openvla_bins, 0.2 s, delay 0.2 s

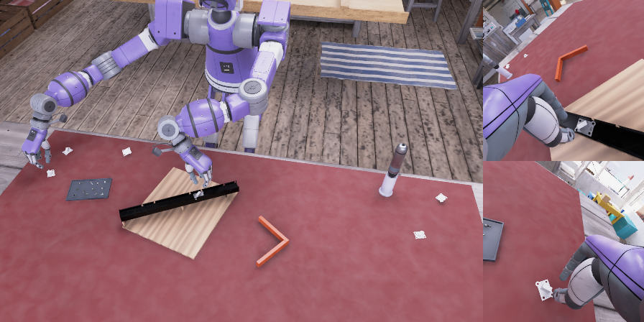R -737 7 1472, 1 72 70, -44 63 -64, 7, tips 15 31 124, 15 63 125, 7 43 74, -10 40 66. L -140 74 1334, 1 71 70, -90 -29 31, 9, tips 15 -30 125, 15 -64 126, 7 -44 74, -10 -40 66. Base. Camera 1082, -1 -72 -70

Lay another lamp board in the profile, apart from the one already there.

129 132 130 129 126 126 23 128 128 128 128 128 128 128 128 128 128 128 128 128 128 128 128 128 128 23 128 128 128 128 128 128 128 128 128 128 128 128 128 128 128
